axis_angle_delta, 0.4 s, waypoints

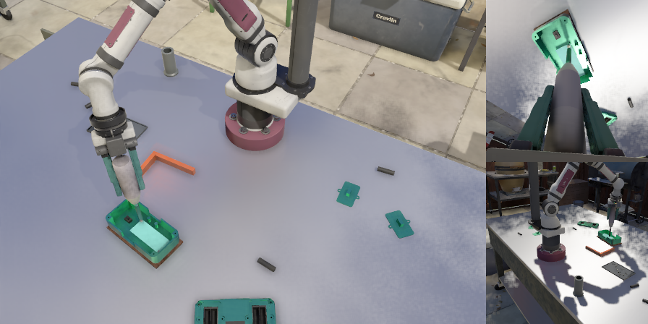R 425 -64 171, 22 27 -94, -77 64 0, 37. Camera 783 442 936, -54 -34 -77, -52 86 -1

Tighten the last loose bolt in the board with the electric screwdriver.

position: 0.1 -0.3 -0.7; gripper: 2.7
